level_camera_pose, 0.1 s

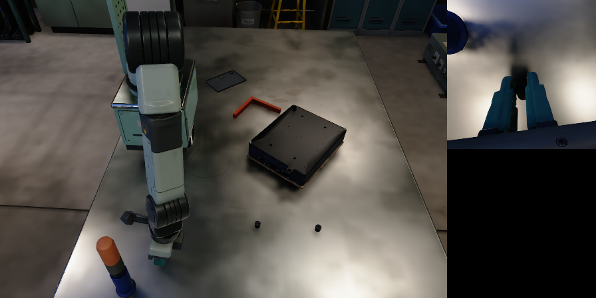R -163 807 422, -19 98 1, 7 0 100, 16. Camera 831, 0 71 71, 100 1 0
R459702355481598501507500600016

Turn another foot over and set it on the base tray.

R459703356496600500507500600013
